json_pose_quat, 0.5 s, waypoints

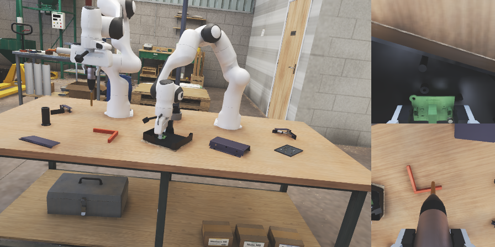R 499 -390 329, 0 0 -100, -24 -97 0, 37. L 423 -44 29, -1 0 -100, -99 16 1, 44. Camera 1781 46 527, -95 2 -30, -1 99 10
{"right": {"position": [0.499, -0.390, 0.329], "rotation": [0.001, 0.993, -0.119, 0.001], "gripper": 0.037}, "left": {"position": [0.423, -0.044, 0.029], "rotation": [0.001, 0.648, -0.761, -0.004], "gripper": 0.044}}

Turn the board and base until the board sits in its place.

{"right": {"position": [0.499, -0.390, 0.330], "gripper": 0.027}, "left": {"rotation": [0.001, 0.648, -0.761, -0.002], "gripper": 0.038}}
